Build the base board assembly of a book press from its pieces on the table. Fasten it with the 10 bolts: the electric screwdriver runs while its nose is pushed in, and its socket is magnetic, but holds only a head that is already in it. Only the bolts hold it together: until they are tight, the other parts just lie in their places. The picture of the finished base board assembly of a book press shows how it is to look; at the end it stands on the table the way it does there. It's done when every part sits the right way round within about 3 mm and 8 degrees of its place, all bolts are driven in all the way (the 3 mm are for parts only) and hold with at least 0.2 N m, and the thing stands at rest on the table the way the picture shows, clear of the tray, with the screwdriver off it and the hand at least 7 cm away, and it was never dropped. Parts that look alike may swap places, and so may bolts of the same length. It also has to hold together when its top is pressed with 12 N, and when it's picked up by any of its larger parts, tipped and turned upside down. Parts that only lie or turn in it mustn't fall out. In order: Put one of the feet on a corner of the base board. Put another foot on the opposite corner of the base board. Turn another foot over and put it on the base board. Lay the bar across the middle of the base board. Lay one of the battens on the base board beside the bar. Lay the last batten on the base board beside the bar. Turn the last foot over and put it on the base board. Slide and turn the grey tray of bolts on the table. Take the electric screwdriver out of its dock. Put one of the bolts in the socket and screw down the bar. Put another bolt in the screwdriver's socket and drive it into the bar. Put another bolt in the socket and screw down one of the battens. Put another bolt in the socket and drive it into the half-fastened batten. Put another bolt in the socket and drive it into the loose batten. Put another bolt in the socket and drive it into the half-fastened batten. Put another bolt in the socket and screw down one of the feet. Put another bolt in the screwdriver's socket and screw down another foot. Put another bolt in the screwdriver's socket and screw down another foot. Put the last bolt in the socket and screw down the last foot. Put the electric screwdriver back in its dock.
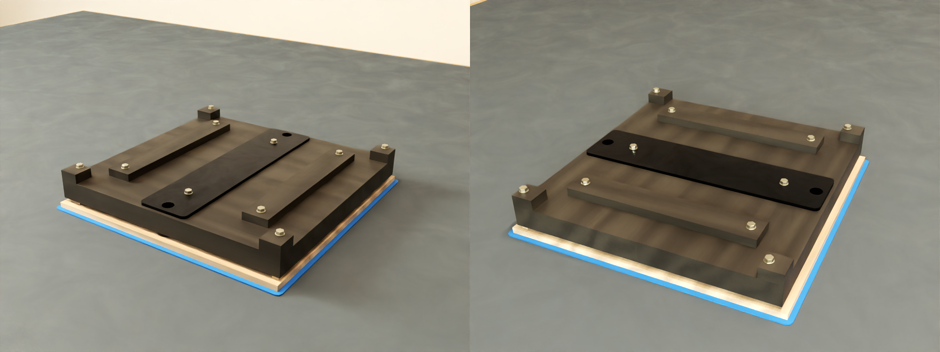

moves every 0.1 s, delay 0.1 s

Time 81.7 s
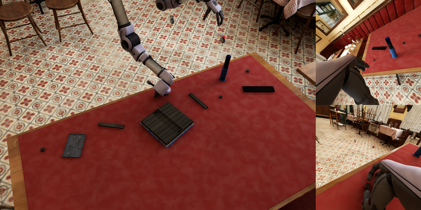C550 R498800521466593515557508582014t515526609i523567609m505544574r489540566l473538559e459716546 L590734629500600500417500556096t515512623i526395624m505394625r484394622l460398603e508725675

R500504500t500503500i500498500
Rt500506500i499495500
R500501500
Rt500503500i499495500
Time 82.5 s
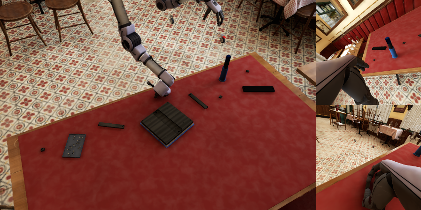C550 R498801521466593514557508582007t515530609i522560610m505544574r489540566l473538559e460716545 L590734629500600500417500556096t515512623i526395624m505394625r484394622l460398603e508725675

Rt501511495i499491494
Rt501509496i499492495m500500497r500500497l500500498
Rt501511496i499490495m500500497r500500497l500500498
Rt502511496m500500497l500500498
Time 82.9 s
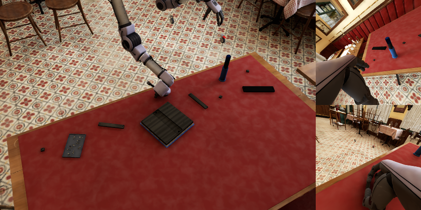C550 R498801521466593514557508582005t515531607i522559608m505544571r489540562l473538556e460716545 L590734629500600500417500556096t515512623i526395624m505394625r484394622l460398603e508725675

Rm500500497r500500497l500500498
Rm500500497l500501498
Rm500500497r500501497l500501498
R500500500499500498500m500500497l500501498
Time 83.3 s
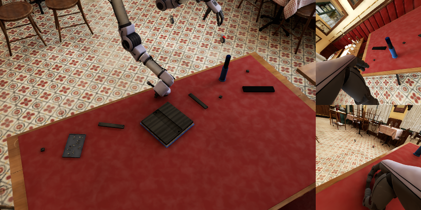C550 R498801521466593514557508582005t515532608i522559609m505544567r489540559l473538554e460716545 L590734629500600500417500556096t515512623i526395624m505394625r484394622l460398603e508725675

R499499500498500496500m500500497l500501498
R498499501497500492500m500501498r500501499
R497499501495500489500l500501499
R496499501494500486500m500501499r500502499
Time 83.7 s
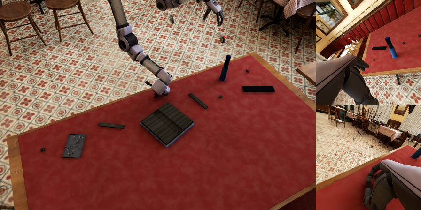C550 R498801521475596511558506581005t515532608i522559609m505545563r488541557l472539551e455718547 L590734629500600500417500556096t515512623i526395624m505394625r484394622l460398603e508725675

R497499502494500484500
R497499502493500484500
R497500501493500484500
R497500502494500483500
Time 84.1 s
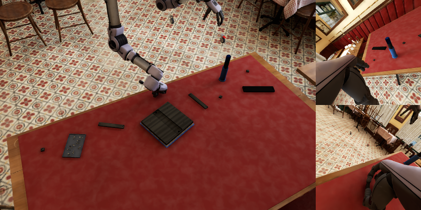C550 R498800521497600500558502581005t515532608i522559609m505545563r488543556l472540551e439722552 L590734629500600500417500556096t515512623i526395624m505394625r484394622l460398603e508725675

R496500501493500483500
R496500501493500483500
R497501502493500484500
R497501502493500483500
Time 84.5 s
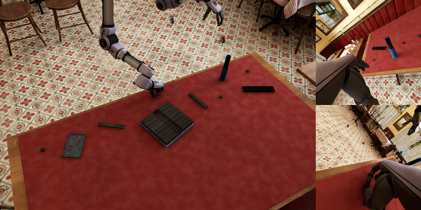C550 R497800521519598491558496581005t515532608i522559609m505545563r488543556l472540551e425722556 L590734629500600500417500556096t515512623i526395624m505394625r484394622l460398603e508725675

R496501501493500483500
R496501501493500483500
R497501501493500483500
R497502502494500484500
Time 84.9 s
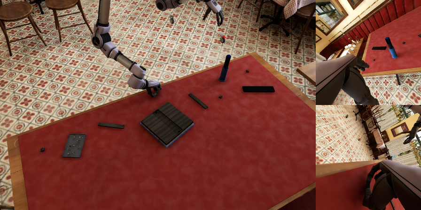C550 R497800521545587480556490582005t515532608i522559609m505545563r488543556l472540551e414721557 L590734629500600500417500556096t515512623i526395624m505394625r484394622l460398603e508725675

R497502501494500486500
R498501500495500489500
R499501500497500493500t502510496i499491495
R500501500499500496500t501504498i500496498
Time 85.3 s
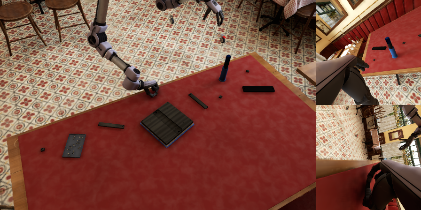C550 R496800521560576473554487583005t515532608i522559609m505545563r488543556l472540551e409719557 L590734629500600500417500556096t515512623i526395624m505394625r484394622l460398603e508725675

Rt500499500i500500501
Ri500501500
Rt500499500
Rt500499500i500501499
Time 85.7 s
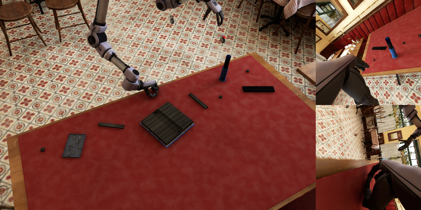C550 R497801521561574473554486583007t515530608i522560609m505545563r488543556l472540551e408719557 L590734629500600500417500556096t515512623i526395624m505394625r484394622l460398603e508725675

Rt500498500i500502500
Rt500494501i500507500m500499502r500499502l500499501
Rt501495500m500499505r500499505l500499504
Rt501497500m500500506r500497506l500499504
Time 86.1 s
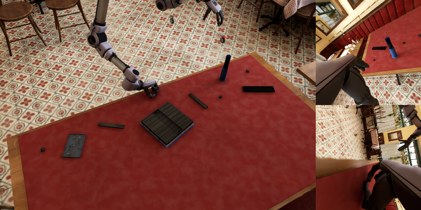C550 R497801521561574473554486583014t515526608i523565609m505545564r488542557l472539552e408719557 L590734629500600500417500556096t515512623i526395624m505394625r484394622l460398603e508725675

Rm500500506r500498506l500499505
Rm500500505r500499505l500499504
Rm500499505l500499504
Rr500500502
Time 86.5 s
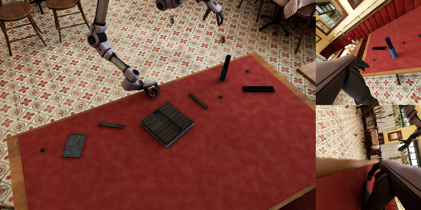C550 R497801521561574473554486583016t515525608i523567609m505544572r489540565l473538558e408719557 L590734629500600500417500556096t515512623i526395624m505394625r484394622l460398603e508725675

hold
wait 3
R499496500
R499489500
R500485500501500503500t500501500
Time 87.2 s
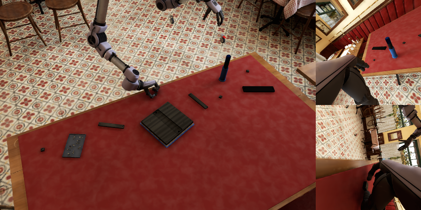C550 R497800521561574473554486583016t515525608i523567609m505544574r489540566l473538560e408718557 L590734629500600500417500556096t515512623i526395624m505394625r484394622l460398603e508725675

R502486500503500508500t500504499i500497499m500500499r500500499l500500499
R504488499506500514500t501506498i500495498m500500497r500500497l500500497
R506490497509500520500t501506498i500494498
R506492496510500523500t500498501i500502501m500500502r500500502l500500501
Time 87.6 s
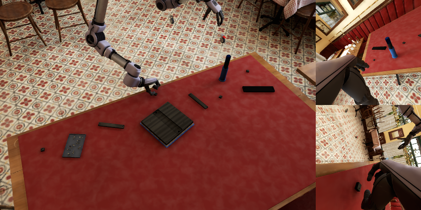C550 R497794521552582477555488583011t516528607i523564608m505544573r489540565l473538558e407718557 L590734629500600500417500556096t515512623i526395624m505394625r484394622l460398603e508725675

R506493496510500524500m500500503r500500503
R505493497510500524500i500504502
R505493497509500523500l500500501
R504495498508500519500
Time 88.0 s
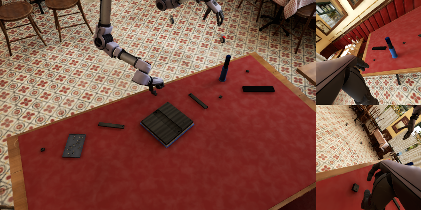C550 R498791520521597491558495582013t516527608i523566609m505544574r489540566l473538559e420721555 L590734629500600500417500556096t515512623i526395624m505394625r484394622l460398603e508725675

R504497499506500513500
R501499499503500507500
R500499500
hold
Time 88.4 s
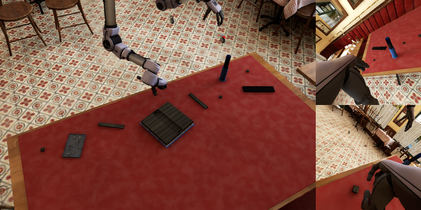C550 R498790520502600499558500581014t516526608i523566610m505544574r489540566l473538560e431722552 L590734629500600500417500556096t515512623i526395624m505394625r484394622l460398603e508725675

hold
hold
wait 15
R499504501
R497510502500501500500
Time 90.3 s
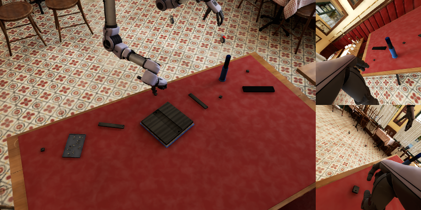C550 R498790520501600499558500581014t516526608i523566610m505544574r489540566l473538560e431722552 L590734629500600500417500556096t515512623i526395624m505394625r484394622l460398603e508725675

R495515503
R494519503500501500500
R495518502
R497514501500501500500
